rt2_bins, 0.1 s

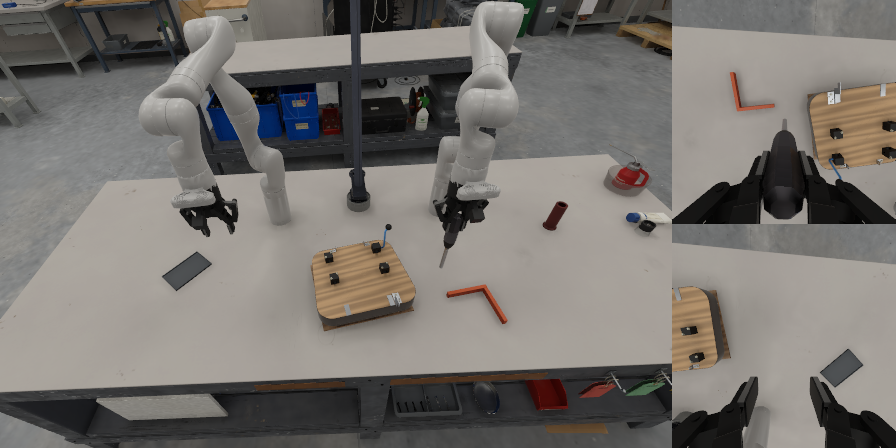R 441 -400 336, 0 0 -100, 9 -100 0, 56. L 450 218 318, 2 0 -100, 6 -100 0, 30. Camera 1043 -77 929, -71 -2 -71, 2 100 -5

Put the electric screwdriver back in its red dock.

0 128 128 128 128 128 128 89 119 144 129 129 127 130 196
